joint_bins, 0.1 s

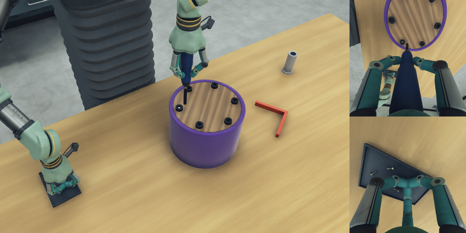R joints 63 45 -104 68 -114 61 -168, 493 -382 4, 0 0 -100, 100 0 0, 0, tips 0 -7 133, 7 4 133, -6 3 133. L joints 95 15 -87 78 -125 115 70, 560 40 370, 1 -2 -100, 71 71 -1, 22, tips 0 20 146, 19 -12 147, -12 -7 145. Torso joints 486. Base. Camera 1130 -340 973, -56 34 -76, 51 86 0

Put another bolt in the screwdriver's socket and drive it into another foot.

130 130 127 132 127 130 129 0 128 128 128 128 128 128 128 128 128 128 128 128 128 128 128 128 13 128 128 128 128 128 128 128 128 128 128 128 128 128
